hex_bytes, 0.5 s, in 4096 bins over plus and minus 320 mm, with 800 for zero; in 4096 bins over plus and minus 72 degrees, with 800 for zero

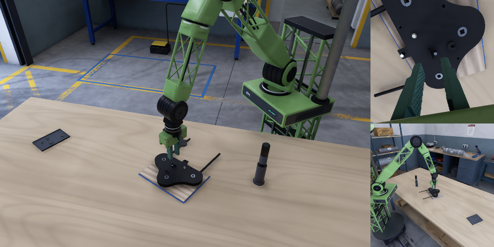R -47 837 924, 0 100 0, -71 0 -71, 27. Base. Camera 923, 0 59 81, 100 0 0

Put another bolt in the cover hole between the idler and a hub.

800800800800800800BD8A40620800
